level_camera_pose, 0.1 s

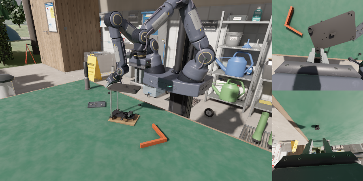R -201 437 1175, -53 71 47, -66 0 -75, 35. L 23 270 822, 0 100 0, -75 0 66, 17. Base. Camera 501, 1 37 93, 100 -3 0
R450609544447571547434500425035 L506567455500600500425500566017 B500500500

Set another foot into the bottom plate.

L506571456500600500425500566000
